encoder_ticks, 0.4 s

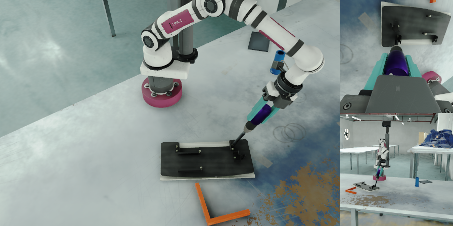R joints -66 45 69 -43 101 26, 218 370 167, 6 -36 -93, 20 -91 36, 37. Camera 812 264 857, -63 -18 -76, -21 98 -6
1295,2561,2834,1554,3201,2342,37

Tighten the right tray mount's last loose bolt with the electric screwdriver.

1313,2519,2837,1553,3228,2295,0
